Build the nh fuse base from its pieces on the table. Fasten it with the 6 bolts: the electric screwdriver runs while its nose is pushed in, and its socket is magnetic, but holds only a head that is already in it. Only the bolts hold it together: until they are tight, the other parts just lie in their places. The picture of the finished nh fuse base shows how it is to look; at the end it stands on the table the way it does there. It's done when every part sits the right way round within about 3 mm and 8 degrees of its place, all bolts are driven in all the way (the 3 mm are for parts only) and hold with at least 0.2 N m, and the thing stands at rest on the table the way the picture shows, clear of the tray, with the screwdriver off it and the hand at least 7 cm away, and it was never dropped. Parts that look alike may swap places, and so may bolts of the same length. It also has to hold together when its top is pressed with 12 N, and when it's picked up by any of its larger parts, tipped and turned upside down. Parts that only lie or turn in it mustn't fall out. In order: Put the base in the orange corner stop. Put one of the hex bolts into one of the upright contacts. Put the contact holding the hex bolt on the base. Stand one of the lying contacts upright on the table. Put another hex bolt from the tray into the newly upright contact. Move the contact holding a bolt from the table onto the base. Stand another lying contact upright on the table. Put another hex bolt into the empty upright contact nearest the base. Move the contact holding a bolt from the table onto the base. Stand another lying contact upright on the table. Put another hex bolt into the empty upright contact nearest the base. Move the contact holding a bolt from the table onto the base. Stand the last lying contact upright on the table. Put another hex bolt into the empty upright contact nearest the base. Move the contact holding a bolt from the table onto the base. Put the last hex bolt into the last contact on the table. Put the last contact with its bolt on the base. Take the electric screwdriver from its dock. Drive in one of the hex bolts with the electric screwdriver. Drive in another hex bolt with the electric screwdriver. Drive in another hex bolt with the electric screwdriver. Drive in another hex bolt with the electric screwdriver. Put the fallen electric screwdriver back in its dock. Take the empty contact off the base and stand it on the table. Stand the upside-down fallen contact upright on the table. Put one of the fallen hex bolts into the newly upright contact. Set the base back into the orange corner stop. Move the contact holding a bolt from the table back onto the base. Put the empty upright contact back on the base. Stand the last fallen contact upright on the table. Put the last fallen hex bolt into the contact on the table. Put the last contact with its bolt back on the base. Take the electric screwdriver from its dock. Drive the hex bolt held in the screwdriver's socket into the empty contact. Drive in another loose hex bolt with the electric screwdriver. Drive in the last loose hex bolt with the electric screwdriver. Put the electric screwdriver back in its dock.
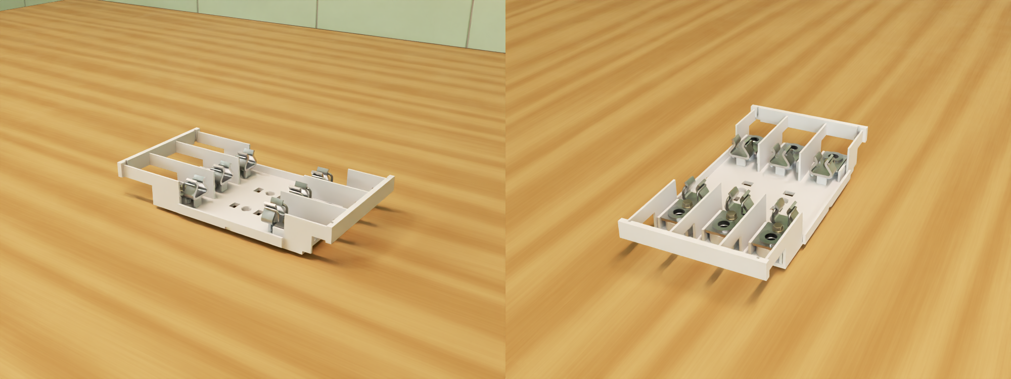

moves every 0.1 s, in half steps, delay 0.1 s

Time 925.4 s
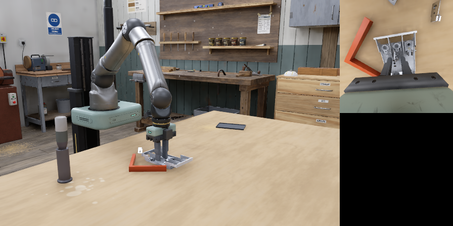C513 R493604519500600500571500570025e463483578

R500500500500500500497
R500500500500500500497
R500500500500500500497
R500500500500500500497
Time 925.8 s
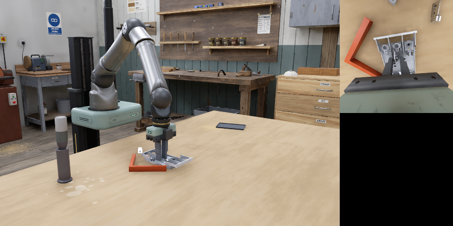C513 R493604519500600500571500570019e463483578

R500500500500500500497
R500500500500500500497
R500500500500500500497
hold
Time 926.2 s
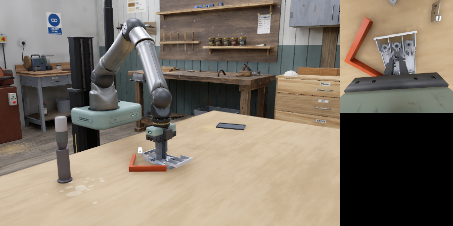C513 R493604519500600500571500570014e463483578

R500500500500500500497
hold
R500500500500500500497
hold
hold
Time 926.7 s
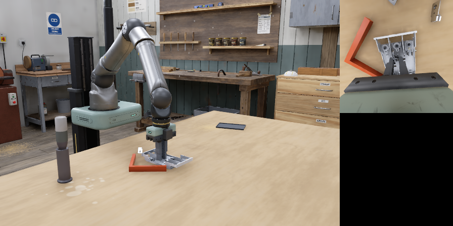C513 R493604519500600500571500570014e463483578

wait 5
R500494500
R500486500
R498484500
R498484500
R500484500
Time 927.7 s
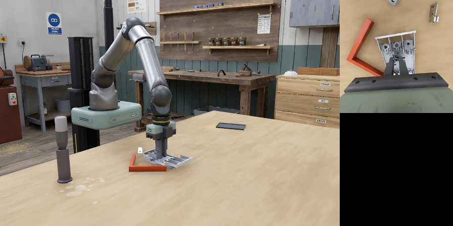C513 R493602519500600499571500570014e463482578

R502484500
R500486500
R500486500
R500486500
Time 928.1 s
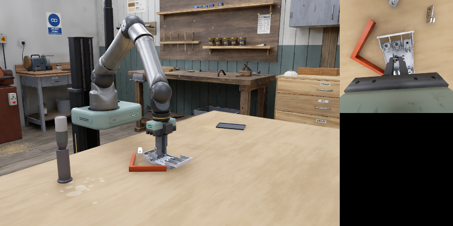C513 R493598519500600499571500570014e462480580

R500486500
R500490500
R500494502
hold
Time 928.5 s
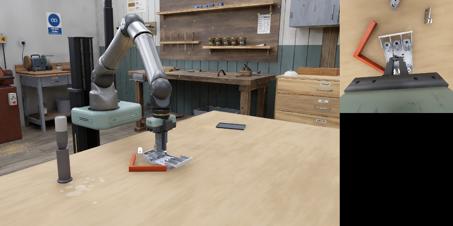C513 R493595519500600500571500571014e461478581

R500498500
hold
hold
hold
hold
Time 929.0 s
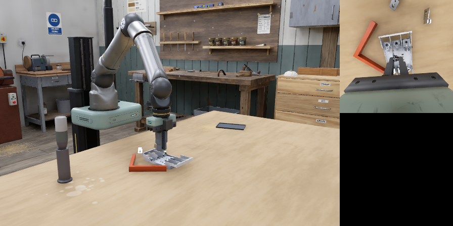C513 R493595519500600500571500570014e461478581

hold
hold
hold
hold
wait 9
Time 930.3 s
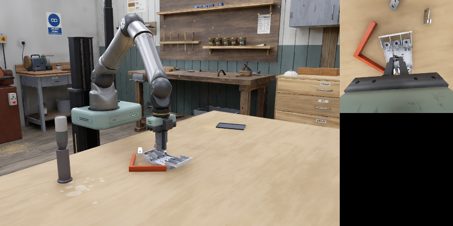C513 R493595519500600500571500570014e461478581

hold
hold
hold
hold
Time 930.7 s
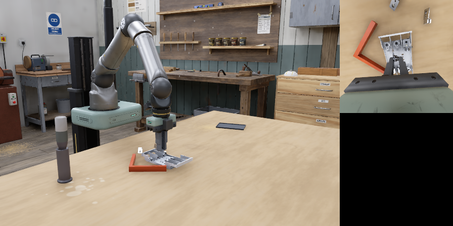C513 R493595519500600500571500570014e461478581

hold
hold
hold
hold
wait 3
